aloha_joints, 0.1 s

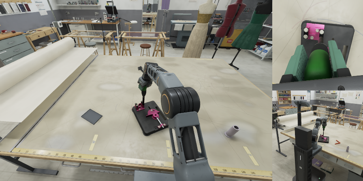R joints -14 41 64 10 58 147, 655 180 1009, 24 22 -95, 68 -73 1, 36. Torso joints 465. Base. Camera 24 174 1502, 76 7 -64, 9 -100 0
[-0.248, 0.720, 1.119, 0.179, 1.015, 2.562, 0.39, 0.465, 0.000, 0.000, 0.000]

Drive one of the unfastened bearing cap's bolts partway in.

[-0.248, 0.726, 1.120, 0.179, 1.010, 2.561, 0.29, 0.465, 0.000, 0.000, 0.000]
